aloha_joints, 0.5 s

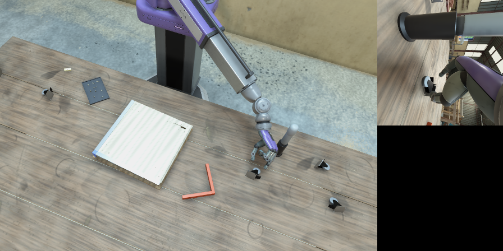R joints -59 70 225 -69 -30 25, 562 642 55, 72 -19 -66, 34 93 10, 26, tips 15 17 122, 15 78 123, 6 37 86, -9 32 78, -19 32 70. Torso joints 690. Base. Camera 1148 484 1107, -51 -14 -85, -35 93 5
[-1.037, 1.221, 0.225, -1.206, -0.524, 0.440, 0.28, 0.015, 0.017, 0.122, 0.015, 0.078, 0.123, 0.006, 0.037, 0.086, -0.009, 0.032, 0.078, -0.019, 0.032, 0.070, 0.690, 0.000, 0.000, 0.000]

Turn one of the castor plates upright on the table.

[-1.017, 1.187, 0.248, -1.202, -0.488, 0.412, 0.27, 0.015, 0.016, 0.122, 0.015, 0.078, 0.123, 0.006, 0.037, 0.087, -0.009, 0.031, 0.078, -0.018, 0.032, 0.071, 0.690, 0.000, 0.000, 0.000]
